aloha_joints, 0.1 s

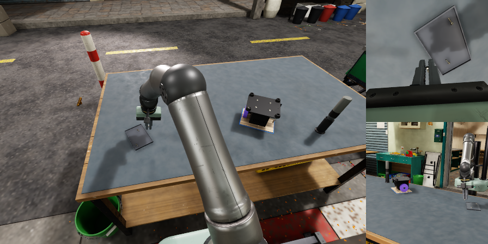R joints -16 44 1 86 8 44 13, 624 198 57, 8 14 -99, 4 99 14, 6. Torso joints 441. Base. Camera 12 135 694, 69 -13 -71, -18 -98 0
[-0.272, 0.766, 0.021, 1.498, 0.143, 0.772, 0.231, 0.05, 0.441, 0.000, 0.000, 0.000]

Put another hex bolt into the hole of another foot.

[-0.121, 0.713, 0.077, 1.596, 0.258, 0.761, 0.177, 0.00, 0.441, 0.000, 0.000, 0.000]
